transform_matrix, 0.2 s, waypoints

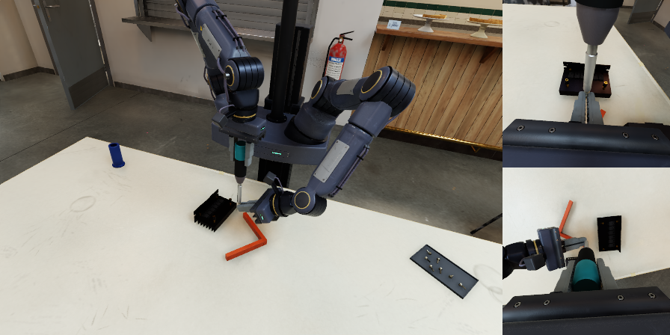R 456 19 1017, 0 0 -100, -18 -98 0, 34. L 457 32 847, -16 -84 -52, -98 19 0, 3. Base. Camera 1037 223 1420, -78 -24 -57, -33 94 6
right matrix: 0.983 -0.185 -0.003 0.456 -0.185 -0.983 0.003 0.019 -0.003 -0.003 -1.000 1.017; gripper: 0.034
left matrix: -0.097 -0.982 -0.159 0.457 -0.507 0.187 -0.842 0.032 0.857 -0.001 -0.516 0.847; gripper: 0.003
base: 0.000 0.000 0.000

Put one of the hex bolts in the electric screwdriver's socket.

right matrix: 0.983 -0.184 -0.002 0.456 -0.184 -0.983 0.003 0.018 -0.003 -0.002 -1.000 1.016; gripper: 0.024
left matrix: -0.097 -0.982 -0.159 0.457 -0.507 0.187 -0.842 0.032 0.856 -0.001 -0.516 0.847; gripper: 0.000
